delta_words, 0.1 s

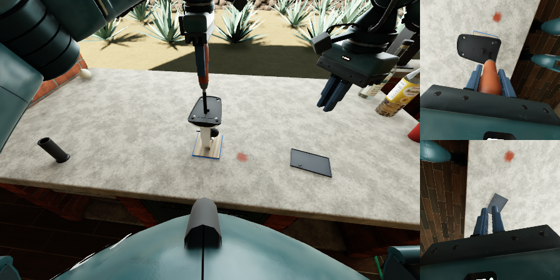R 279 219 323, 0 100 0, -32 0 95, 10. L -19 178 431, 3 100 1, -16 1 -99, 34. Base. Camera 537, 0 73 68, 100 0 0

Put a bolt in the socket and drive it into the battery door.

R right 0 open 1 L down 1 close 34 B500500500
